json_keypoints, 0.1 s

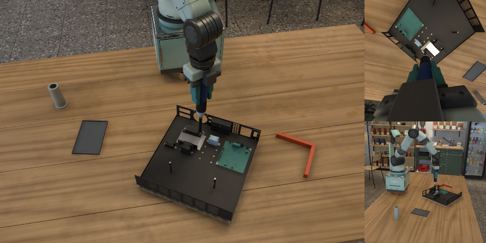R 410 -22 229, 3 1 -100, 40 -91 1, 32. Camera 1050 -164 892, -64 8 -76, 15 99 -2
{"arm": {"points": [406.2, -23.1, 348.6, 399.5, 1.7, 228.5, 420.6, -46.2, 228.8]}}

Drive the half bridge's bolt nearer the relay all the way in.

{"arm": {"points": [407.2, -22.2, 347.6, 396.4, -3.7, 227.6, 423.0, -36.8, 227.6]}}
